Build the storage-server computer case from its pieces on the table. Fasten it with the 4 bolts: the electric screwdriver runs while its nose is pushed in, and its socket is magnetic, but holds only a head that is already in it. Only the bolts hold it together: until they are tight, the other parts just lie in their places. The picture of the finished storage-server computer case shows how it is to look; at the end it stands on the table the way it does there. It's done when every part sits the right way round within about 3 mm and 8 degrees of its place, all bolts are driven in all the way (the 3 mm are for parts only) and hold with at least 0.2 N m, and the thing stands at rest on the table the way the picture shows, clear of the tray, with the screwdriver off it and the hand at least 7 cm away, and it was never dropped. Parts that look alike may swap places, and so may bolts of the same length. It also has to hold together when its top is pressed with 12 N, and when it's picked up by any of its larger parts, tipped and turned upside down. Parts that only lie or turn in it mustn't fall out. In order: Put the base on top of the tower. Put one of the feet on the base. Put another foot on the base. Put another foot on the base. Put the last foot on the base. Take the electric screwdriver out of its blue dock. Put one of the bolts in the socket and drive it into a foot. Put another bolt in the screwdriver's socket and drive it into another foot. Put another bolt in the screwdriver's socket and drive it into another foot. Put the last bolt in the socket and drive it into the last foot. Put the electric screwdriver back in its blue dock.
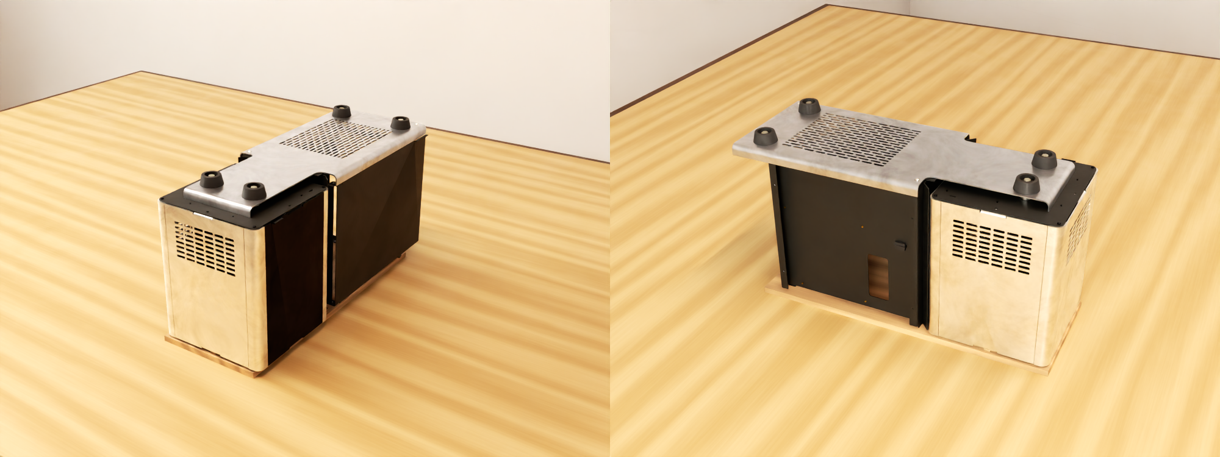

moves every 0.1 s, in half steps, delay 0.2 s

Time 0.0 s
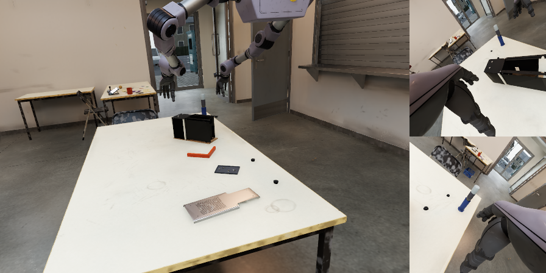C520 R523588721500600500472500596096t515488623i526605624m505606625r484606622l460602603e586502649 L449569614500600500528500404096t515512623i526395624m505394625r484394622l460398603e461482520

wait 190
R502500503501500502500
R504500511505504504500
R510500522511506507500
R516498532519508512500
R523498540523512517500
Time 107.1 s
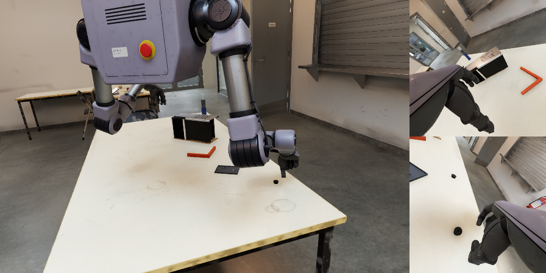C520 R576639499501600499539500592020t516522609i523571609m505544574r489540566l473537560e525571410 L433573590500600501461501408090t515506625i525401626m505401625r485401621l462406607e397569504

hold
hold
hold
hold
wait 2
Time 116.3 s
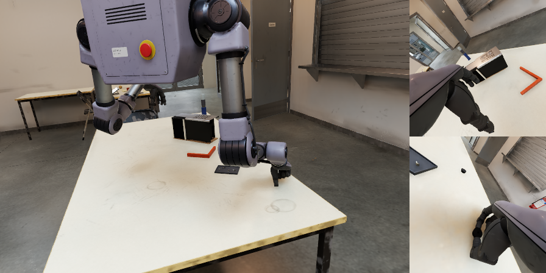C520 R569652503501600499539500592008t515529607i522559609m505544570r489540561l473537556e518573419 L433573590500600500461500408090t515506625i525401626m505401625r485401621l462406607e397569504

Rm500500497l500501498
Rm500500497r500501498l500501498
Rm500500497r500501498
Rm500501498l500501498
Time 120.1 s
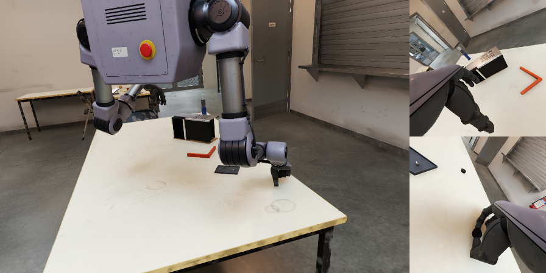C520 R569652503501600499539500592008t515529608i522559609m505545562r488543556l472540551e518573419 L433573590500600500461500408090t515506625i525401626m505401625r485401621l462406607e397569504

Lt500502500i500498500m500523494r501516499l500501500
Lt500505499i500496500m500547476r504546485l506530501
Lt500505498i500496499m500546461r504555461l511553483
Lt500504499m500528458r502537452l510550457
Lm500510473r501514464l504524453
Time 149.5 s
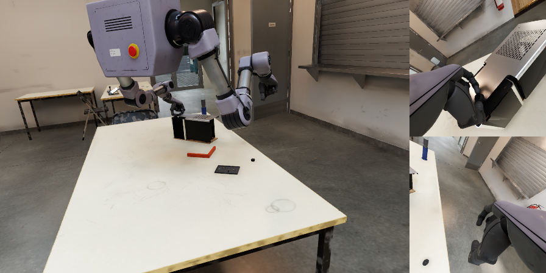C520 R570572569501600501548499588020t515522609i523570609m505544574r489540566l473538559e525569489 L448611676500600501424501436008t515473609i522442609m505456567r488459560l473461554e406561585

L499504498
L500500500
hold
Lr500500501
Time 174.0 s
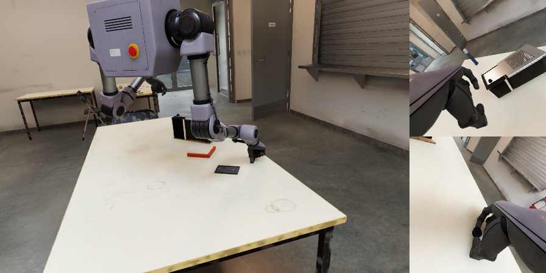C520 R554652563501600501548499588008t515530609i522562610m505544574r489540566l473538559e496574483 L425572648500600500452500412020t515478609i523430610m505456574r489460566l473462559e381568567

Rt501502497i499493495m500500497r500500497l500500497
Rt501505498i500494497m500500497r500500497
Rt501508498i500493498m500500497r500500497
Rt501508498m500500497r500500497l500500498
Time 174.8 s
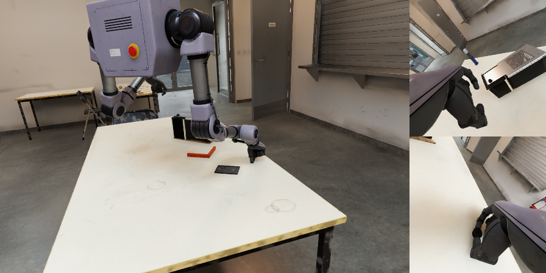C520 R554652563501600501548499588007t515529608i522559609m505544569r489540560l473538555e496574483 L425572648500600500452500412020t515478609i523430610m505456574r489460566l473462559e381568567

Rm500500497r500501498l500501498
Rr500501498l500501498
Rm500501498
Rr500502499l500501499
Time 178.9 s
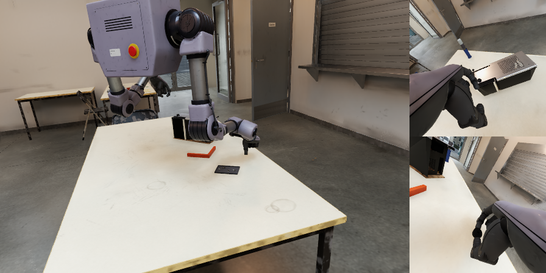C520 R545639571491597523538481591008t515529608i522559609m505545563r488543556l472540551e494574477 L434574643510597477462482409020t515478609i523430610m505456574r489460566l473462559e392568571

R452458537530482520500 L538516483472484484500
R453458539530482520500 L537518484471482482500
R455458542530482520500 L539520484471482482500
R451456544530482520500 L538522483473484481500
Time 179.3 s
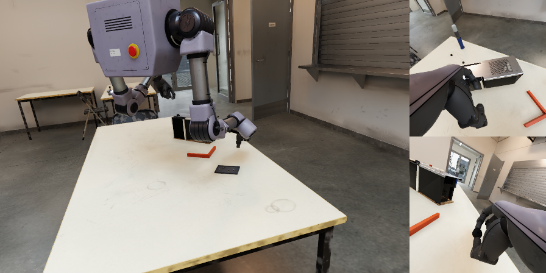C520 R535630580477588542530466589008t515529608i522559609m505545563r488543556l472540551e495574474 L443577639524588459470466411020t515478609i523430610m505456574r489460566l473462559e397568572

R451456542529482522500 L540520482475484480500
R451458540527482523500 L540520482474484478500
R454458540526484524500 L542522481474482478500
R456458544526484524500 L539522480475482477500
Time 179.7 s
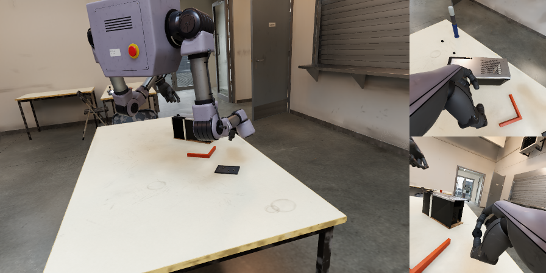C520 R526622588462576553525453585008t515529608i522559609m505545563r488543556l472540551e498574476 L451580635539576448475454415020t515478609i523430610m505456574r489460566l473462559e398568571

R455460542526482524500t503508498 L539520480477484476500
R455460542526482524500 L539522480477484476500
R453462543524482525500 L539522480477482476500
R451462544522482526500 L538522478477482476500
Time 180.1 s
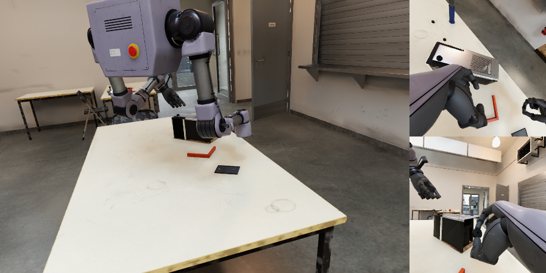C520 R514611598442555560524440577008t515529608i522558609m505545563r488543556l472540551e501574483 L462585630559555440476441423020t515478609i523430610m505456574r489460566l473462559e397570567

R451464544520482527500 L538522478478484474500
R450464545519484526500 L539520480480484473500
R448464546520484527500 L539524480481482472500
R448464546519482528500 L539524480482482473500
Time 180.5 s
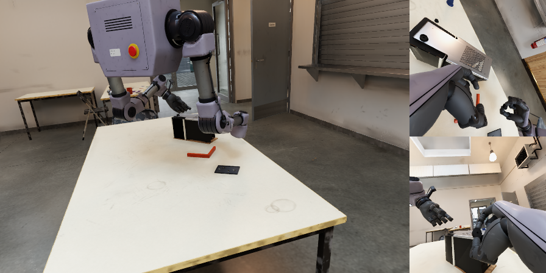C520 R504603607426533559526433570008t516529608i522558609m505545563r488543556l472540551e503574494 L471589625574532441474433430020t515478609i523430610m505456574r489460566l473462559e397571561

R451462544519482528500t501509497 L541522479482482473500
R459464542517484525500 L537518481485484474500
R470474531511488519500 L528514484489488481500
R480482521507492512500 L518510487493492488500
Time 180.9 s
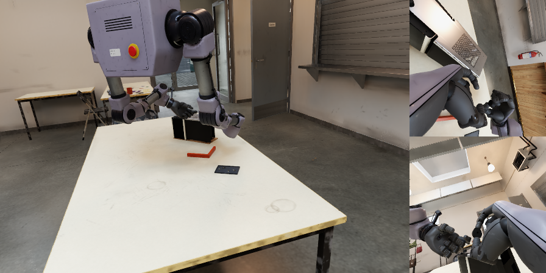C520 R493594617415508553532430563008t515529608i522558609m505545563r488543556l472540551e503570510 L480592621585509448469430436020t515478609i523430610m505456574r489460566l473462559e398573554

L509504495497496495500
hold
hold
R500500500
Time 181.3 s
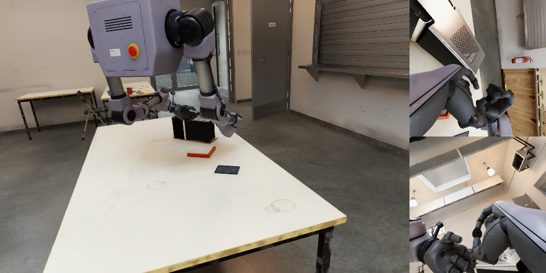C520 R489590620413500549535429561008t515529608i522558609m505545563r488543556l472540551e504567519 L483594619588500452466430438020t515478609i523430610m505456574r489460566l473462559e399574550

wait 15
Rt503509497
hold
hold
Ri499492496
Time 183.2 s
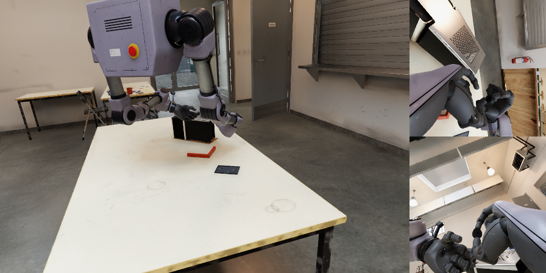C520 R489590620413500549534429562008t515529608i522558609m505545563r488543556l472540551e504567519 L483594619588500452466430438020t515478609i523430610m505456574r489460566l473462559e399574550

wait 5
Rt501509497
hold
hold
hold
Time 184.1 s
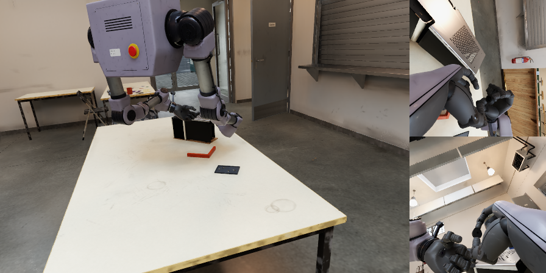C520 R489590620413500549534429562008t515529608i522558609m505545563r488543556l472540551e504567519 L483594619588500452466430438020t515478609i523430610m505456574r489460566l473462559e399574550

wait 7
Rt503509497
hold
hold
hold
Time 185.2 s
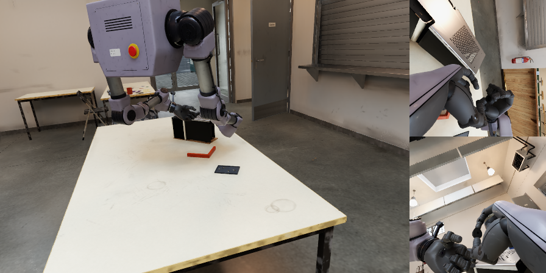C520 R489590620413500549534429562008t515529608i522558609m505545563r488543556l472540551e504567519 L483594619588500452466430438020t515478609i523430610m505456574r489460566l473462559e399574550

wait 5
L502500499
L515494498
L529488497
L538488494
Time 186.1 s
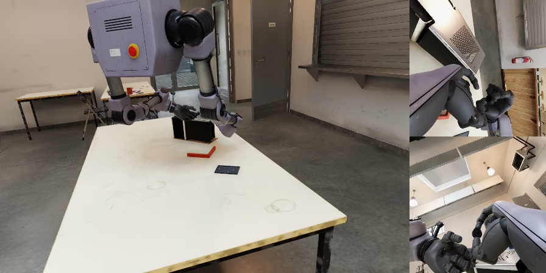C520 R489590620413500549534429562008t516529608i522558609m505545563r488543556l472540551e504567519 L483594619588500452466430438020t515478609i523430610m505456574r489460566l473462559e399574550

L538494490
L526496492
Rt501509496 L510498497
hold
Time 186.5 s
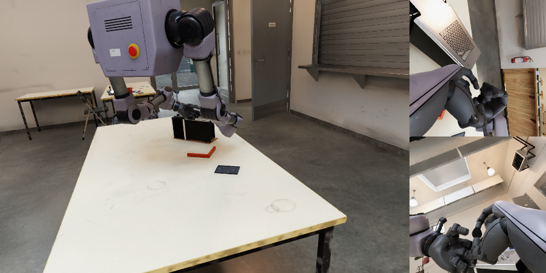C520 R489590620413500549534429562008t516529608i522558609m505545563r488543556l472540551e504567519 L490592618588500452466429438020t515478609i523430610m505456574r489460566l473462559e407573548

hold
Rt502508497
hold
hold
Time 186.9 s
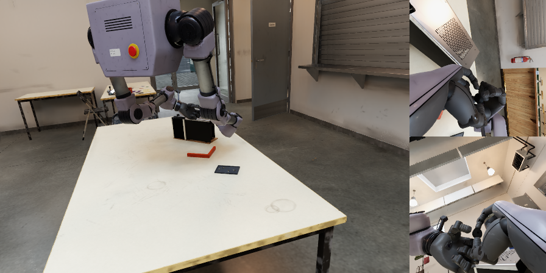C520 R489590620413500549534429562007t515529608i522558609m505545563r488543556l472540551e504567519 L491591617588500452466430438020t515478609i523430610m505456574r489460566l473462559e408573548

hold
Lt500496500i500503500
Lt500493500i499507500
Lt500490500i499510500
Lt500491500i500505500
Lt500505499i499505500
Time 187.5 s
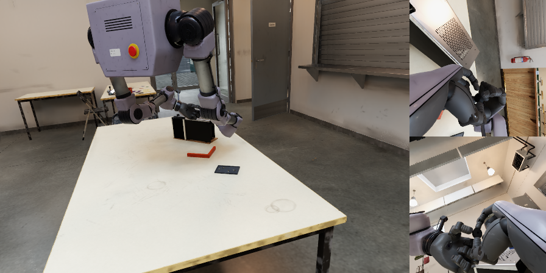C520 R489590620413500549534429562007t515529608i522558609m505545563r488543556l472540551e504567519 L491591617588500452466430438013t515473609i523434610m505456574r489460566l473462559e408573548

Lt501505498i500501499
Lt501501498i500503498m500500498r500500498l500500498
Lt501497499i500504498m500500497r500500497
Lt500496499i500503499m500500497r500500497l500500497
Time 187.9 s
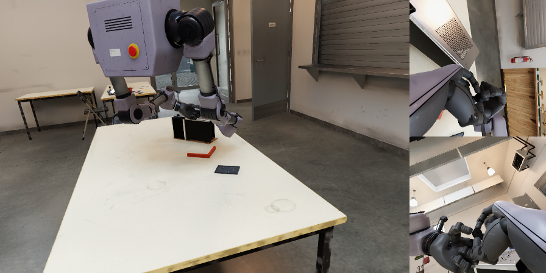C520 R489590620413500549534429562007t515529608i522558609m505545563r488543556l472540551e504567519 L491591617588500452466429438012t516475608i522440609m505456574r489460566l473462559e408573548

Lt500497499i500503499m500500497r500500497
Lt500496499i500504499m500500497r500500497l500500498
Lm500500497r500500497l500500498
Lm500500497r500500497l500500498
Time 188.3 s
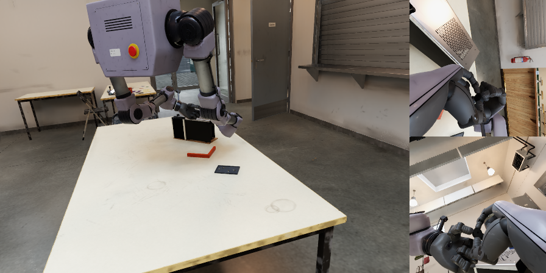C520 R489590620413500549534429562007t515529608i522558609m505545563r488543556l472540551e504567519 L491591617588500452466430438008t516472608i522442609m505456570r489460562l473462556e408573548

Lm500500497r500499498l500499498
Lr500499498
Lm500499498r500499499l500499499
Lr500499499l500499499
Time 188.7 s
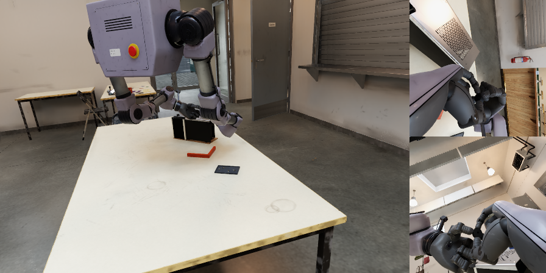C520 R489590620413500549534429562007t515529608i522558609m505545563r488543556l472540551e504567519 L491591617588500452466429438008t516472608i522442609m505456566r488459558l473462553e408573548

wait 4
Li500505498
Rt502507498i499494497
Rt501502499i500497499
Rt500499500i500501500
hold
Rt500499500
Rt500499500i500501500
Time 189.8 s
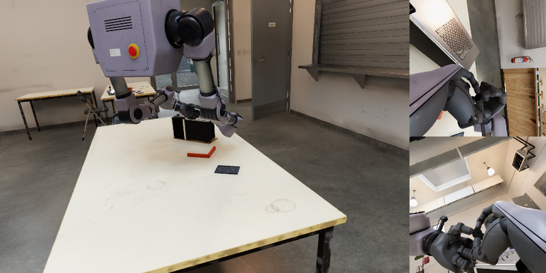C520 R489590620413500549534429562009t515528608i522560609m505545563r488543556l472540551e504567519 L491591617588500452466429438009t516472608i522442609m505455564r488458557l472461552e408573548

Rt500497500i500502500
Rt501493500i501509500m500499503r500499502l500499502
Rt501492500i501510500m500499507r500499505l500499504
Rt501496500m500498507r500499505l500499504
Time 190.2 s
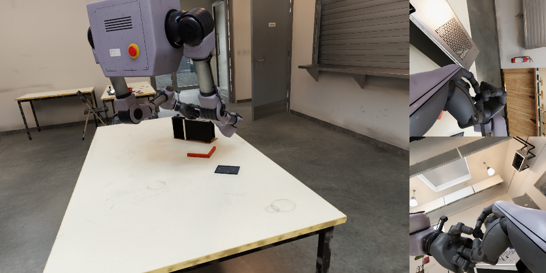C520 R489590620413500549534429562012t514526608i522562609m505545563r488543556l472540551e504567519 L491591617588500452466430438009t516472608i522442609m505455564r488458557l472461552e408573548

Rt500501500m500500506r500499505l500499505
Rm500500505r500499505l500499504
Rr500499504l500499503
Rr500499503l500499502
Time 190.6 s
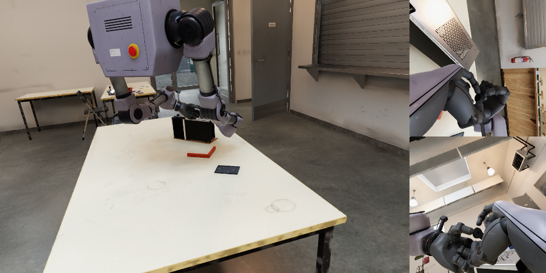C520 R489590620413500549534429562021t515521608i523571609m505543571r488542562l473538557e504567519 L491591617588500452466430438009t516472608i522442609m505455564r488458557l472461552e408573548

hold
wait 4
R507500496
R522500490
R534500483
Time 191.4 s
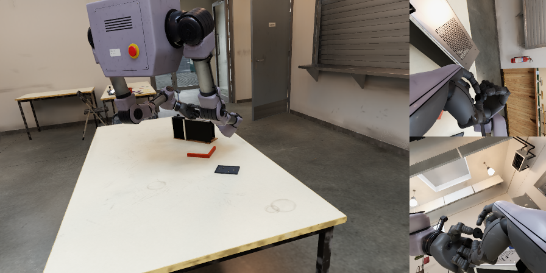C520 R489590620413500549534429562020t515522608i523571609m505543574r489540566l473537559e504567519 L491591617588500452466430438009t516472608i522442609m505455564r488458557l472461552e408573548

R539498480
R529496483
R516498491
hold
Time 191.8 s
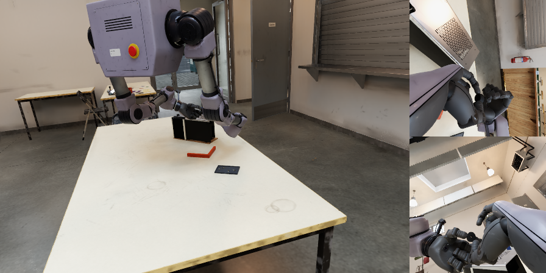C520 R496590617413500549534429562020t515522608i523571609m505543574r489540566l473537559e507568516 L491591617588500452466430438009t516472608i522442609m505455564r488458557l472461552e408573548

hold
hold
hold
Lt501497499
hold
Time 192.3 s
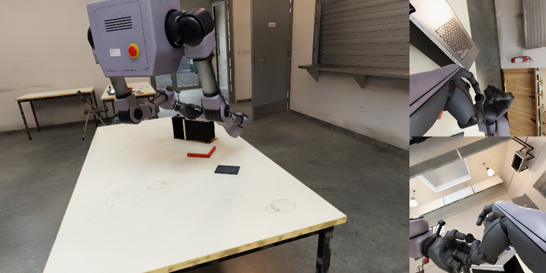C520 R497590616413500549534429562020t515522608i523571609m505543574r489540566l473537559e508568515 L491591617588500452466430438009t516472608i522442609m505455564r488458557l472461552e408573548

hold
hold
hold
hold
hold
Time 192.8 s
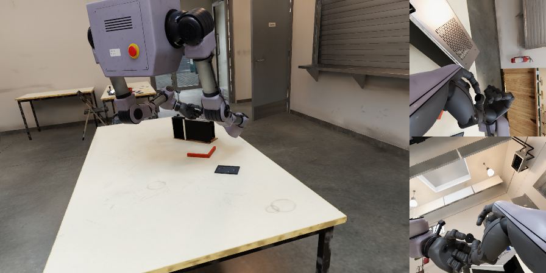C520 R497590616413500549534429562020t515522608i523571609m505543574r489540566l473537559e508568515 L491591617588500452466430438009t516472609i522442609m505455564r488458557l472461552e408573548

hold
hold
hold
Li500505497
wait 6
R502496499499500498500 L499504498501504502500
R504492495497502495500 L495508496502510503500
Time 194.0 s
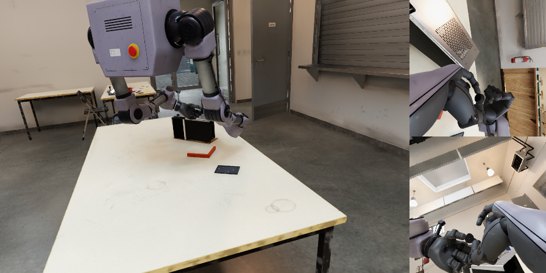C520 R497590616413500549534429562020t515522608i523571609m505543574r489540566l473537559e508568515 L491591617588500452466430438009t516472609i522442609m505455564r488458557l472461552e408573548

R511488491495506491500 L490512494505518509500i500504498m500500501
R522486485490510487500 L483516491510526513500r500500501
R528482481488510484500 L479516491512530516500
R530482480490510483500 L475518493512532516500
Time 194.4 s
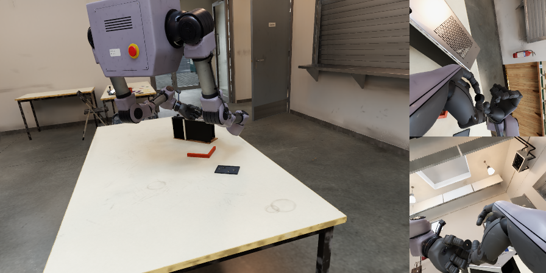C520 R499588615414506551533429563020t515522608i523571609m505543574r489540566l473537559e507569511 L490594616583505444463430439009t516472609i522442609m505455565r488458557l472461552e408573550

R530486480490510483500 L468518497513532515500l500500501
R530488480488510484500 L463518500515532514500t501497499m500501501
R531488478488510484500 L459514501517532513500
R533488477488512484500 L457512502517534513500
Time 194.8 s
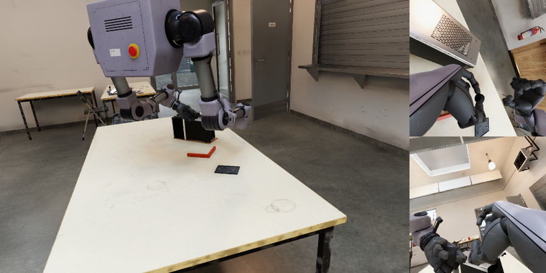C520 R505586611420521556528431567020t515522608i523571609m505543574r489540566l473537559e505572500 L483598614567520428458431441009t516472609i522442609m505455565r488458558l472461553e407572557

R531490478488512484500 L456510504517534513500
R532490479488510484500 L452508509519534512500
R532490479488510484500 L449506511519532510500
R534492478488510486500 L446504510518532508500
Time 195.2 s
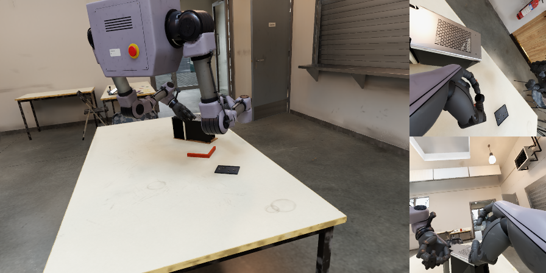C520 R513584606428535560526434571020t515522608i523571609m505543574r489540566l473537559e505574491 L473601614545535418450434444008t516472609i522442609m505456566r488458558l472461553e406570564

R533492477487510485500 L444502511518534508500
R534492478487510485500 L445502513518534508500
R533490481487510485500 L444500516519532505500
R532490479487512485500 L443498517520532502500
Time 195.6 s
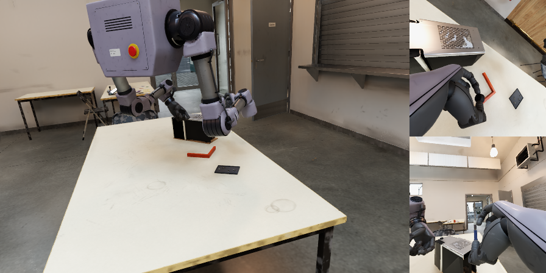C520 R520582601437549560524438575020t515522608i523571609m505543574r489540566l473537559e507573484 L461602617523549416441439448008t516472609i522442609m505456566r488458558l472461553e404569569

R532488479485512486500 L439498514520532502500
R530490480486510487500 L440496509520532502500
R531492482486510487500 L441494506521532500500
R532492479485510486500 L444492507521532500500
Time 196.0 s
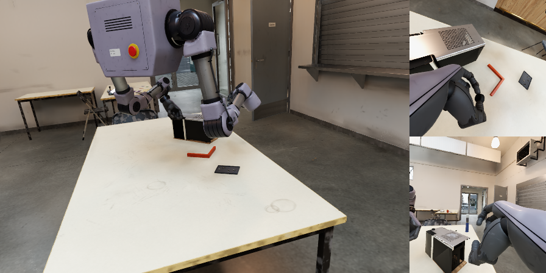C520 R527580597447561559524444579020t515522608i523571609m505543574r489540566l473537559e508573480 L447603620503561421430444455008t516472609i522442609m505456566r488458558l472461553e400567573

R532492479485510486500 L446490506520532498500
R532492479483510487500 L451488503519532496500
R532492479483510487500 L453488499519534496500
R529494479484510488500 L457490497519532496500
